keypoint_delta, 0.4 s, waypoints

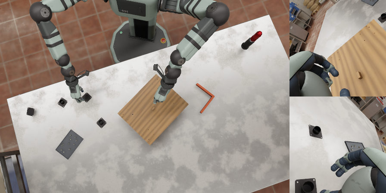R -363 1329 212, 9 100 -1, 1 -2 -100, 34, tips 12 16 105, 20 63 105, 5 63 105, -8 33 55. L 67 1175 183, 1 100 0, 45 0 89, 16, tips 14 -19 91, 14 -59 92, 6 -36 62, -8 -34 55. Base. Camera 1418, 0 99 15, 100 0 0

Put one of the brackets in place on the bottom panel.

R566535503411492492411490501t500500500i500499500m500500501r500500500 L501500500500501499500501499t500500500i500500500m500500500r500500500 B500500500
